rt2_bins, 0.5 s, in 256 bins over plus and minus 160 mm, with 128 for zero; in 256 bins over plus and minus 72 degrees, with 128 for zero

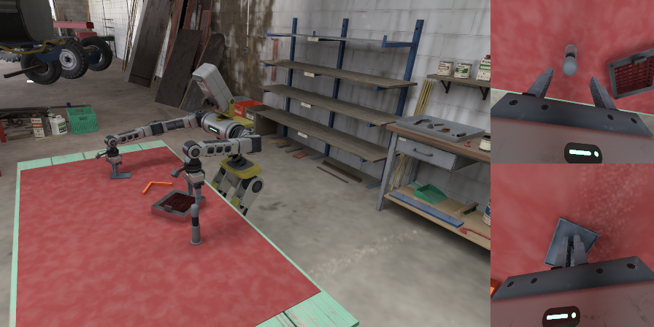R 578 -380 21, 0 0 -100, 19 -98 0, 8. L 494 451 225, 0 0 -100, -10 -99 0, 70. Base. Camera 1048 1488 894, -57 -72 -40, -79 61 3

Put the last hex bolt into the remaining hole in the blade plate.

0 112 155 164 139 125 140 254 128 128 128 128 128 128 92 128 128 128
